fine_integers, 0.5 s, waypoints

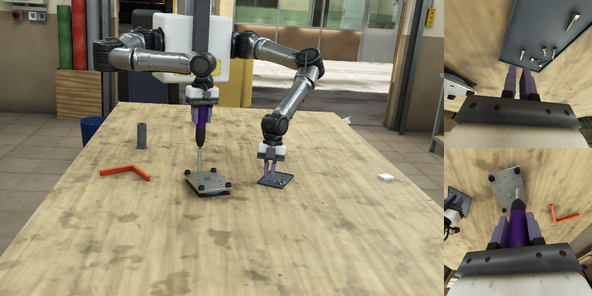R 573 -160 255, 0 1 -100, -4 -100 -1, 32. L 583 104 45, 18 -12 -98, 57 82 0, 11. Base. Camera 1943 -690 633, -87 39 -31, 39 92 6
57279,-16041,25501,-31330,679,-29,3180,58256,10424,4515,8836,27966,-953,1092,0,0,0

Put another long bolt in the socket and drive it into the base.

57304,-16045,25613,-31334,681,-34,0,57864,10888,1701,8406,28060,-890,1092,-12,-11,-2
